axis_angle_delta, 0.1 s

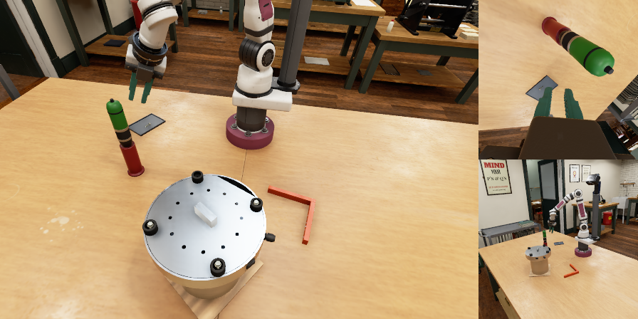R 175 -290 214, -17 -45 -88, 33 -86 38, 19. Camera 715 33 552, -72 -6 -69, -13 99 5

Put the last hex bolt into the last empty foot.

position: -2.6 -1.4 -3.0; rotation: 0.33 -0.35 -0.88 9.7
